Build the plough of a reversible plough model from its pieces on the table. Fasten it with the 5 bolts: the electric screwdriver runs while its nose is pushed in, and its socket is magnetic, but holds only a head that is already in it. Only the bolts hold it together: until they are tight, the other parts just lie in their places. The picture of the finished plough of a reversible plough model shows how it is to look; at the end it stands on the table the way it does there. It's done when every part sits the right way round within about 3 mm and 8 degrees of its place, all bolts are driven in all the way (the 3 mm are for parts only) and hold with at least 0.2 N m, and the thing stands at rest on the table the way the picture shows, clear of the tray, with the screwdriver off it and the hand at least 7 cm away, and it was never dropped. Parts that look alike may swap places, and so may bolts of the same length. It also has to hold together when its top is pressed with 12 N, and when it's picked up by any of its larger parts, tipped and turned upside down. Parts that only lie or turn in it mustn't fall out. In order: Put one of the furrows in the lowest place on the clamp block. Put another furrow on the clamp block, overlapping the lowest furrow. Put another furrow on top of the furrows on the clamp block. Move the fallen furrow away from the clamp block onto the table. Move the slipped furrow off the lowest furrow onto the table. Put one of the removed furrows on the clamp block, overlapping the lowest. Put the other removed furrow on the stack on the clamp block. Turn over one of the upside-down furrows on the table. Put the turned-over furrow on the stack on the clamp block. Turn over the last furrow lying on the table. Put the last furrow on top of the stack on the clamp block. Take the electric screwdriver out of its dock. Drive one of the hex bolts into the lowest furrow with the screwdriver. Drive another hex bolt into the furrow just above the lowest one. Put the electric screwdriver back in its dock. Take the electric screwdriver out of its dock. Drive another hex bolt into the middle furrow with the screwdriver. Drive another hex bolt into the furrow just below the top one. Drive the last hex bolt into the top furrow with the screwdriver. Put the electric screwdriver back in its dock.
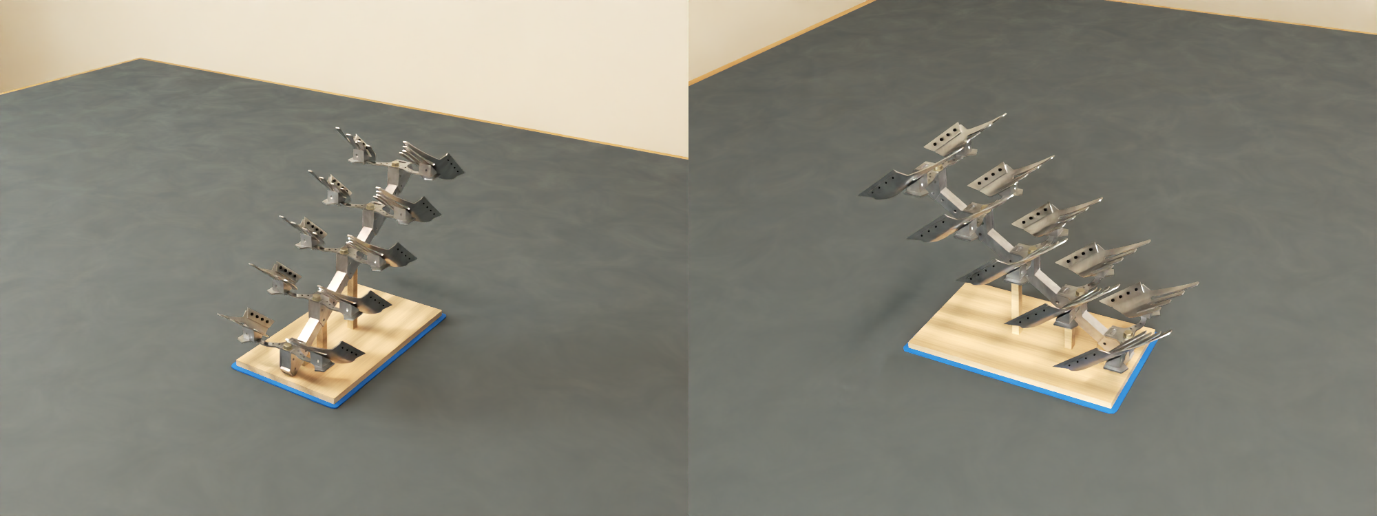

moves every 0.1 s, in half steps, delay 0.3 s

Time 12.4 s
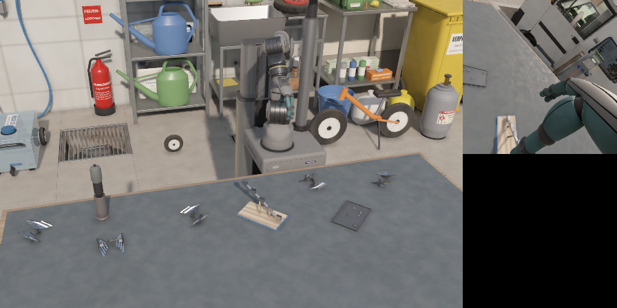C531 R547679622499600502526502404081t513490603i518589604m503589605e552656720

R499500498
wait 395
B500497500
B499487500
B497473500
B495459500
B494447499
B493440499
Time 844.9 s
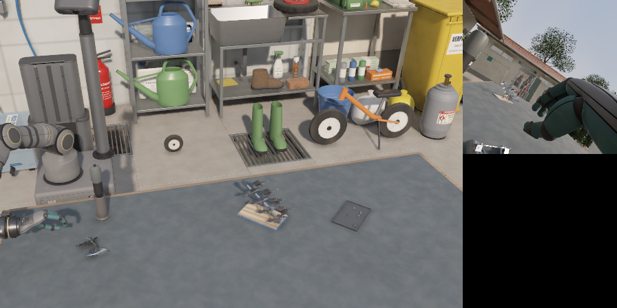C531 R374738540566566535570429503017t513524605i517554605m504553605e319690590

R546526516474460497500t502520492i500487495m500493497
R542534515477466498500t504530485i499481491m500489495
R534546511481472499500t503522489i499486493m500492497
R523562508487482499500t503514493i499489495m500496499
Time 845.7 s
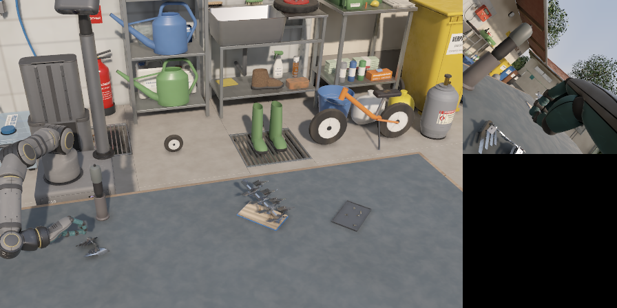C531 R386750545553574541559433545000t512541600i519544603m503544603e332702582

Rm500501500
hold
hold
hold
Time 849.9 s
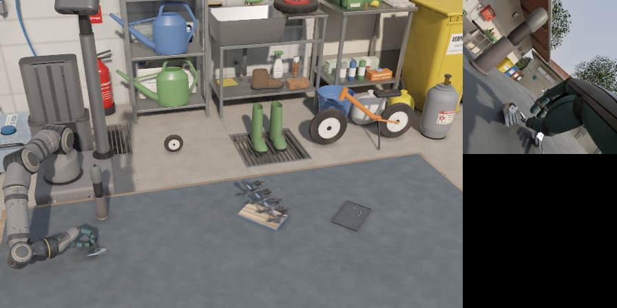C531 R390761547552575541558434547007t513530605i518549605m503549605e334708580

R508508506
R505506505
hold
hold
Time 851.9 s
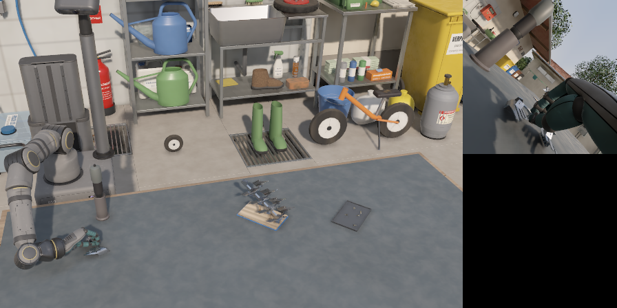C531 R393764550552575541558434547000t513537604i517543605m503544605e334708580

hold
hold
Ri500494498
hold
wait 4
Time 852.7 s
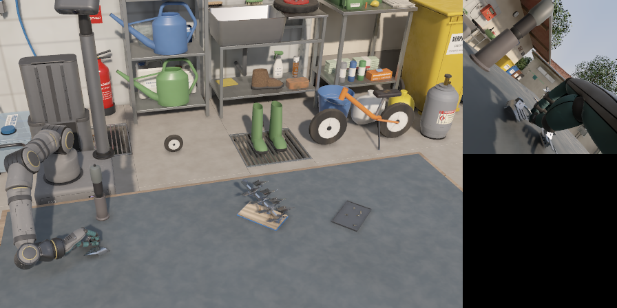C531 R393764550552575541558434547000t513537604i517543605m504544604e334708580

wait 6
Ri500494497
hold
hold
hold
Rt502510496
hold
hold
hold
hold
hold
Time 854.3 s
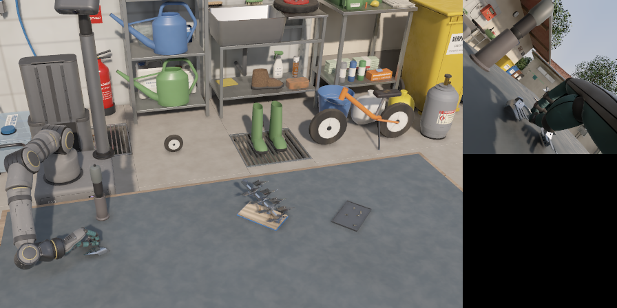C531 R393764550552575541558434547000t513537604i518543604m504544604e334708580

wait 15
R500496500
R498490499
R500478500
R500466500
R502450501
R500432500m500496498
R500420500502500499500
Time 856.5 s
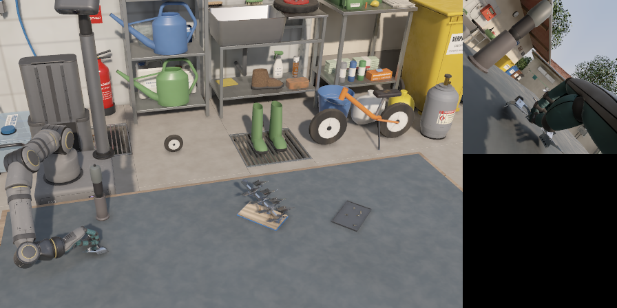C531 R393762550552575541558434547000t513538603i518543604m504544604e334707580

R500414500504502501500
R502420499508506506500
R500434500511512511500
R500454500516518519500
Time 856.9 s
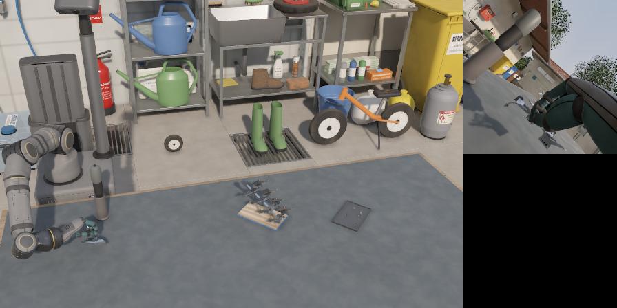C531 R393752550552575541559434547000t513538603i518543604m504544604e333701582

R500472500519524522500
R500486500522526525500
R498494499524528527500
R498498499525530528500
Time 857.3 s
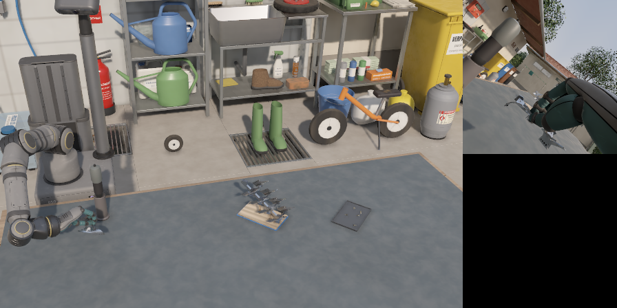C531 R393742550550576542566435538000t513538603i518543604m504543604e332694585

R498500499525530530500
R500498500525530530500
R500498500525530528500
R502498499525530528500
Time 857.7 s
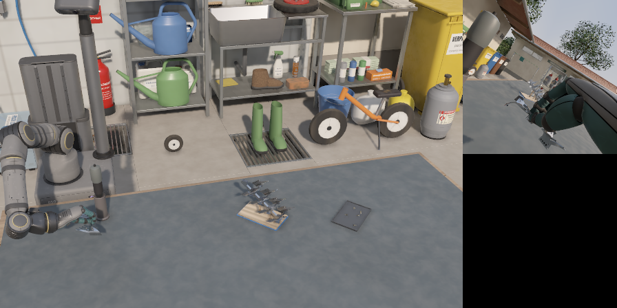C531 R393741550545577545579442519000t513538603i518543604m504543604e332688588

R500500500525530528500
R499500498525530528500
R499500498525530528500
R499498498525530528500
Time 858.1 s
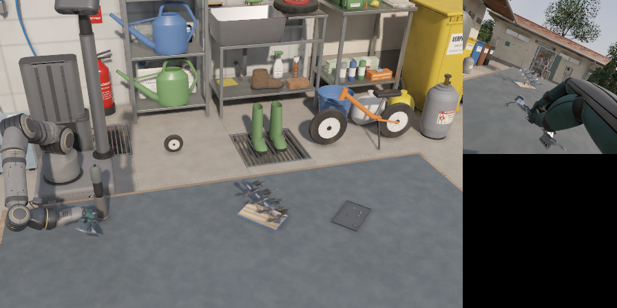C531 R393741550540578548589455498000t513538603i518543604m504543604e332683591

R499500498525530530500
R499498498525528530500
R499500496525528528500i499495498
R501500496525530528500
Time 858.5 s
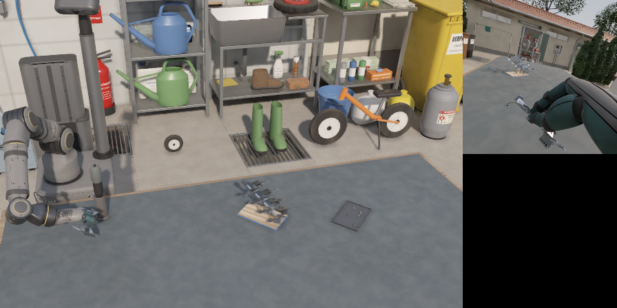C531 R393741550536577553593471478000t513538603i518543604m504543604e333678595

R499500498525530528500
R500500500525530528500t501509497i500493498m500497499
R498500501525530528500i500493497
R499498498525530528500
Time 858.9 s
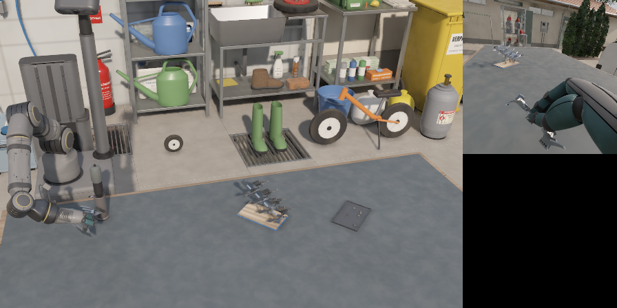C531 R393741549533575558591490460000t513538603i517543605m504543604e335675598

R499500498525530530500m500496498
R499500498525528530500t501510496
R499500498525528530500i499494498
R500500500525530528500
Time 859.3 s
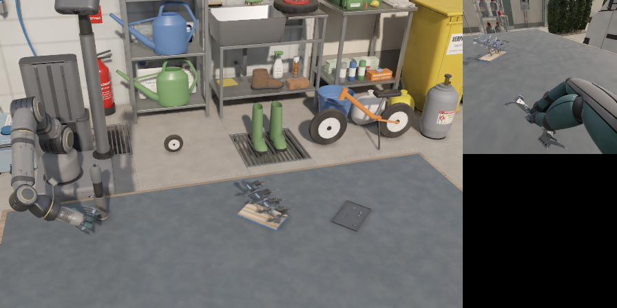C531 R393741549531571563583511446000t513538604i518543604m504544605e338672601

R499500498525530528500
R498500499525530528500
R498500499525530528500i500492496
R498500499525528528500
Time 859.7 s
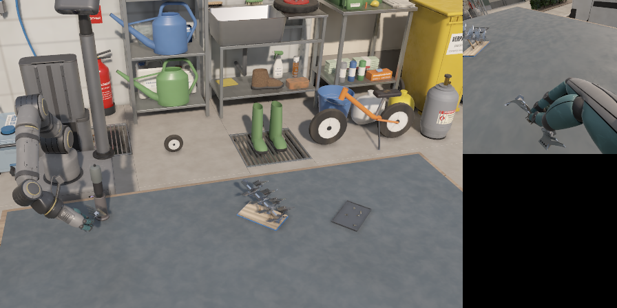C531 R392741549530567567570532436000t513538604i517543605m504543604e341670603

R498500499525528530500i499493497
R499500498525528530500i499494498
R499500498525530530500
R499500498525530528500i499493497
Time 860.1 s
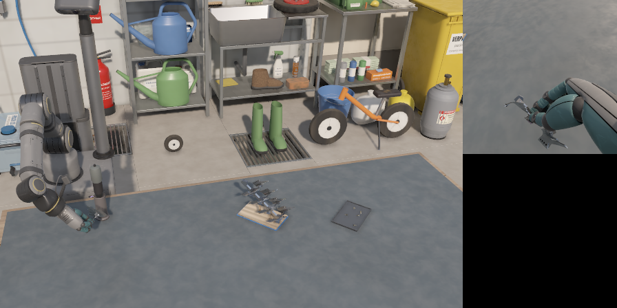C531 R392742550531563571553551432000t513538604i518542604m504544604e344669604

R499500498525530528500i499493497
R498500499525530528500
R498500501525528530500
R498500501525528530500
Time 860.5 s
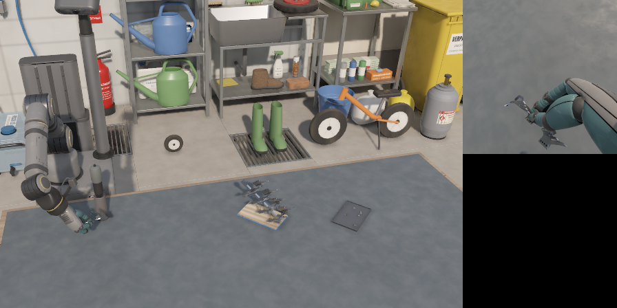C531 R392742549533558574533567433000t513538604i517543605m504543604e347670604

R500500500525528528500
R498500501525530528500
R498500501525530528500
R498504501523528529500
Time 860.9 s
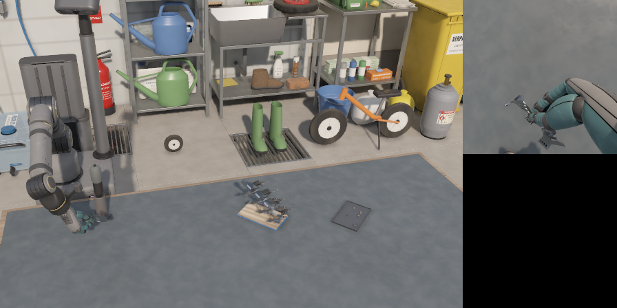C531 R392741550536553577510579440000t513538604i518543605m504543604e350671603

R498512501522524525500
R499522498518520520500
R498534499514516515500t501509496
R498546499509510510500
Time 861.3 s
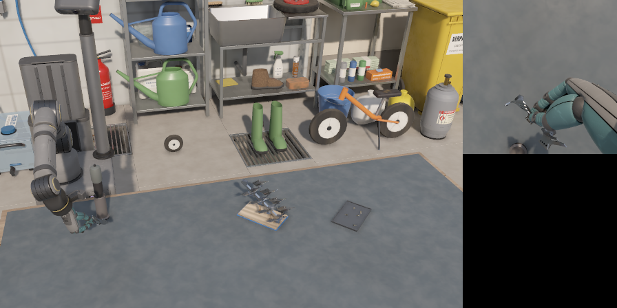C531 R392742550541549577489586451000t513538604i518543605m504543604e353673601

R498556501
R498560501t501509497
R498560501
R498554501498500501500
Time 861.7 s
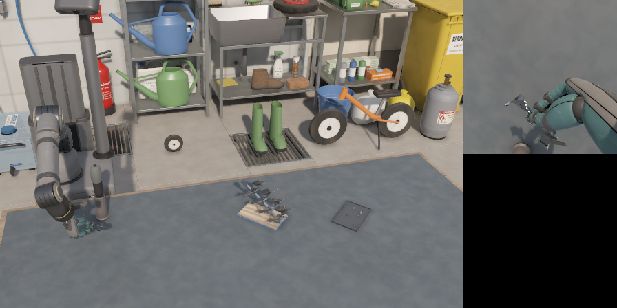C531 R392747550543547577478588459000t513538604i518543605m504543604e355677598

R498548501
R500538500
R500532500498500501500
R500526500
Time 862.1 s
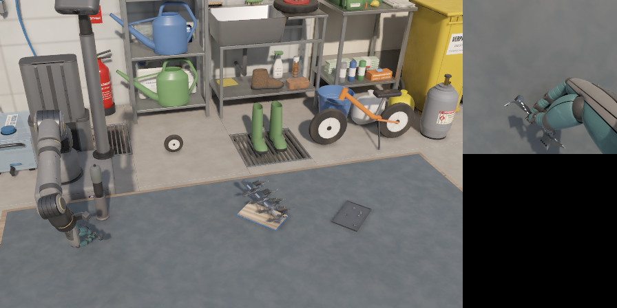C531 R392756550543547577477588459000t513538604i518543605m504543604e356680596

R500518500
R500512500498500501500
hold
hold
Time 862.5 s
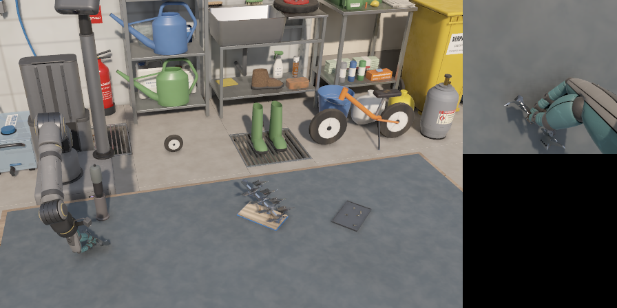C531 R392762550543548577477588459000t513538604i518543605m504543604e357681595

hold
Rt500509496
hold
hold
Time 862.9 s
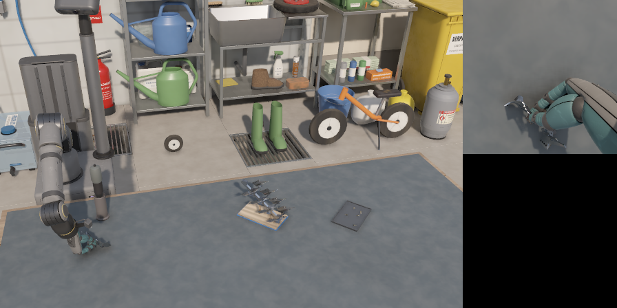C531 R392763550543548576476588458000t513538604i518543605m504543604e357682595

hold
R498500501499500502500t500505498i500496498m500498499
R501498502497500503500t500501500i500499500m500499500
R503498503491500507500t500499500i500501500m500501500
R506494507484500509500t500499500i500502500m500502500
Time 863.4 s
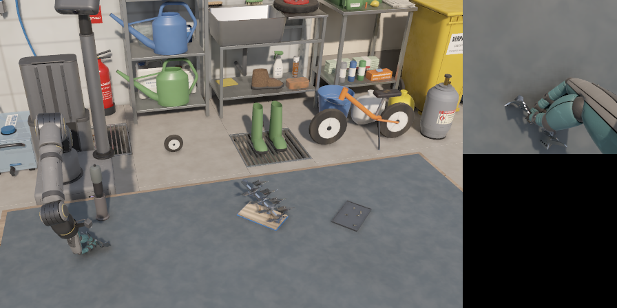C531 R392763550543548576476588458000t513538604i518543605m504543604e357682595

R506492507477500513500t500501500i500500499m500500499
R507492509473500514500t500500499i500501500m500500499
R507492509471500516500t500495500i500504500m500504500
R507492509471500516500t500486499i500511500m500512500
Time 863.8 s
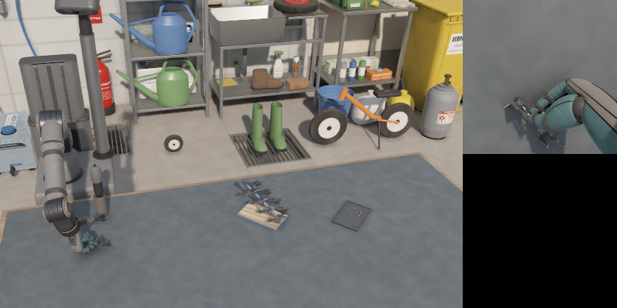C531 R392763550541554574473584453000t513536604i518545605m504546605e358680596

R505492509471500516500t500492500i500505500m500506500
R504492507473500516500t500491500i500507500m500507500
R502494506473500516500t500496501m500503501
R500496500475500515500t500491501i500509501m500509501
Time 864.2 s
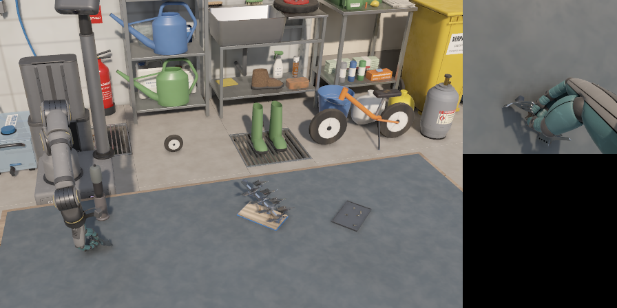C531 R393762551536568564466574441011t513528604i518551605m504553605e360674603

R493498491478500512500t500495500i500505500m500505500
R485498477484500509500t500493500i500508500m500507500
R477498463i500505500
R472498452m500502500
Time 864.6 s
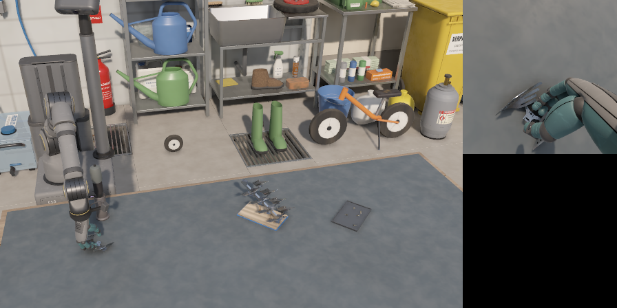C531 R393762551530579553461561431026t513521605i518558605m504560605e361670609

R469494446i500501500
R469488448
R473476456
R480464464
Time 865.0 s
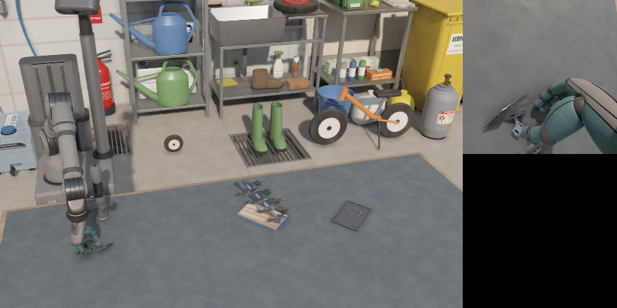C531 R390762545528583549459556428036t513516604i518564605m504564605e362670609

R482454474
R486450479
R489452482
R492462486
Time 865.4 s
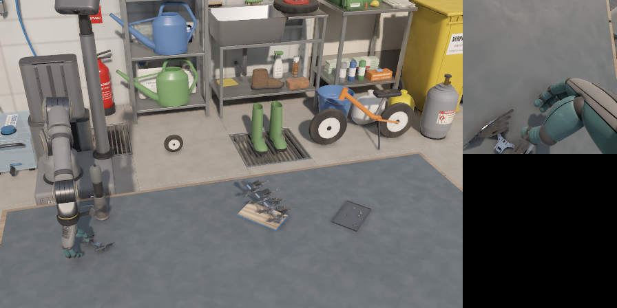C531 R386758539528583549459556428036t513515604i518564605m504564605e361673605

R493474491
hold
hold
hold
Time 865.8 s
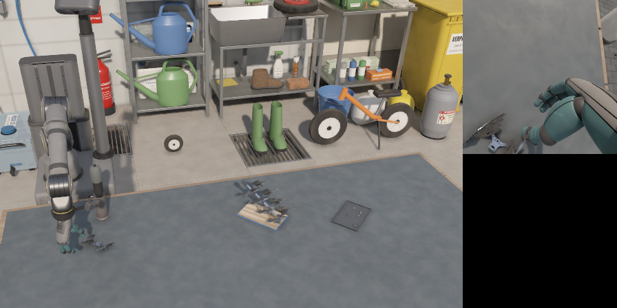C531 R385751536528583549459556428036t513515604i518564605m504564605e359672605

R499498498
hold
hold
hold
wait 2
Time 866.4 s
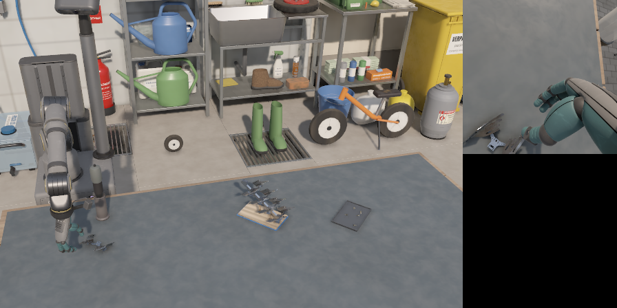C531 R384750535528583549459556428036t513515604i518564605m504564605e359672605

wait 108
R498498501
R498490501
R496480501500502500500
R488470501499506502500
R473466501499514502500
R455470502497522503500
R437478503495530504500
R423490507493538506500
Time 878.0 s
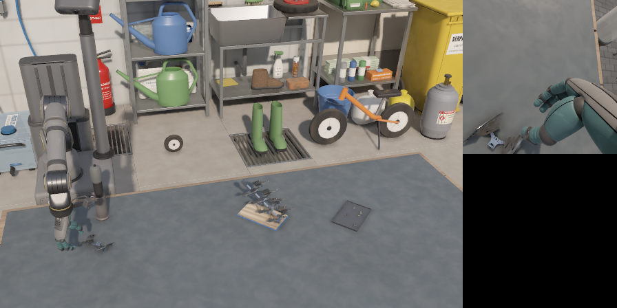C531 R384748536528583549458556428036t513515604i518564605m504564605e359671606

R413500509491544507500
R410508511491548507500
R406512512491550507500
R405514510492550508500
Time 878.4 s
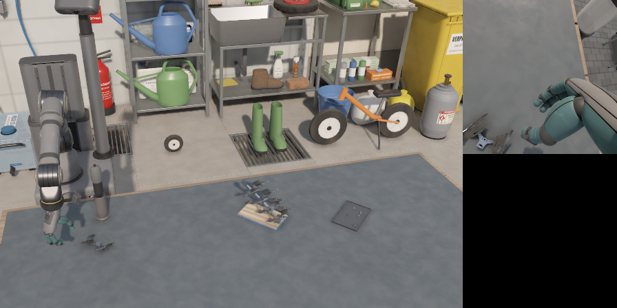C531 R376744536533585542447553434036t513515604i518564605m504564605e356668610

R405514510492548508500
R407512509492548508500
R409512509492548508500
R408510511491548507500
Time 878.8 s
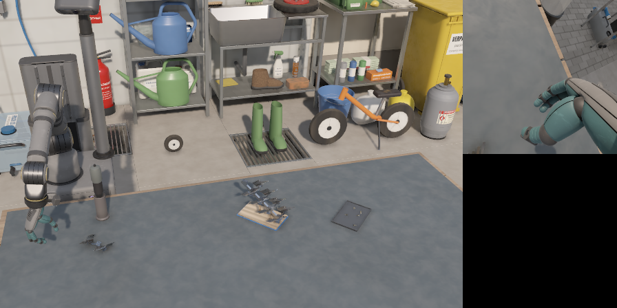C531 R362746537539588528430548448036t513515604i518564605m504564605e353665614

R406510512490548507500t500502500i500499500
R406512512490550507500t500508499i500495500m500498500
R407514509492550508500t501516497i500490498m500495499
R407514507492550508500t503527491i499482495m500490497
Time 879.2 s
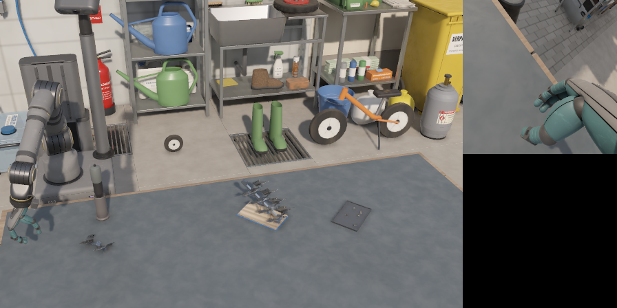C531 R347748538541590513416543466036t513515604i518564605m504564605e351663616

R407514507492548508500t503526490i499482494m500489497
R405514510492548508500t503524488i499483494m500488497e503506487
R407514509491548507500t501512495i500490497
R409514509491548507500t501509497
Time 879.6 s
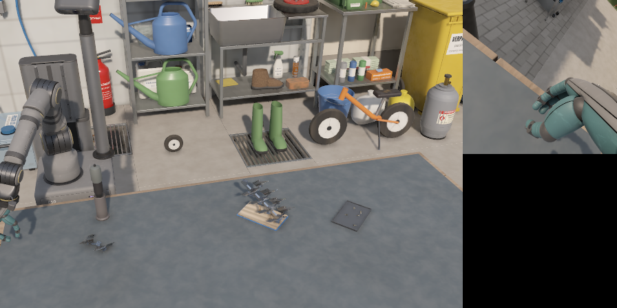C531 R332750539539592498408539488013t514531602i518553603m504559604e349662616

R413512508491548507500t499482508i501506503m500506504
R419510506492544508500t499482507
R433508504493536506500t499484505
R449506504495528505500
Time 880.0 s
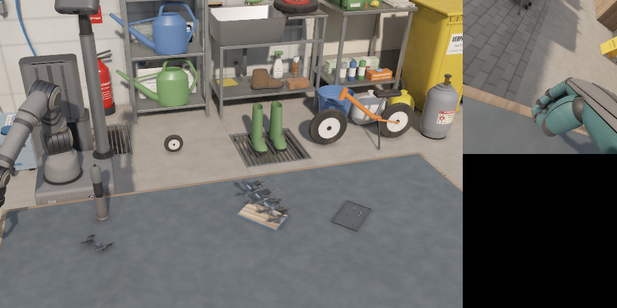C531 R317752540533593484407535511000t514543598i518548603m504547601e349663614

R463504502497518503500
R480502501
hold
hold
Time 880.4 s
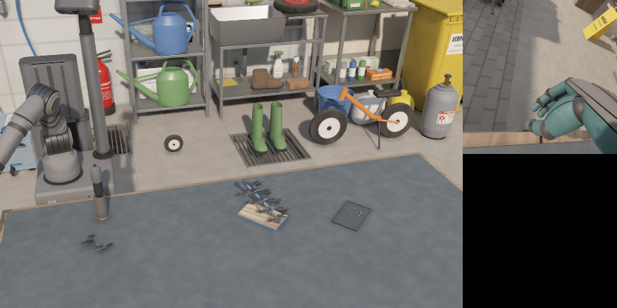C531 R306754541526593474410533530016t513526604i518554605m504554605e349665611

hold
hold
hold
hold
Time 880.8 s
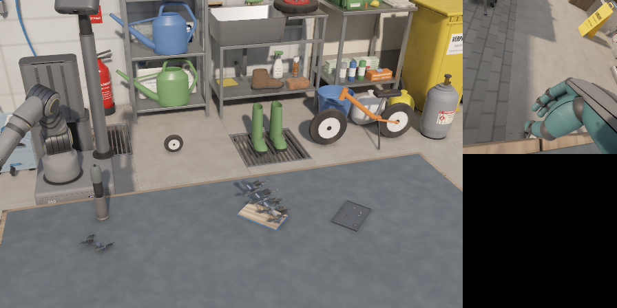C531 R303754541524593472411532533017t513525604i518554605m504554605e349666610

B500502500
B500508500
B500519500
B500531500
B500542501
B500551501
B500559501
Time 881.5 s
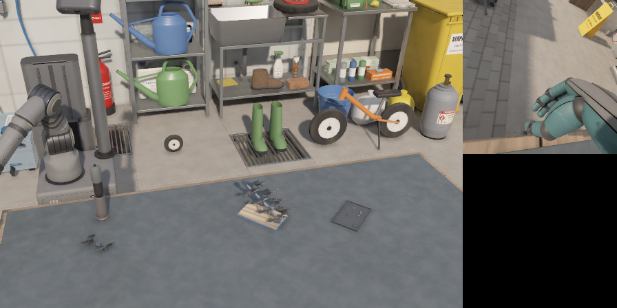C531 R306754542524593472411533533017t513525604i518554605m504554605e352666611

B500565501
B500569501
B500570501
B500570501
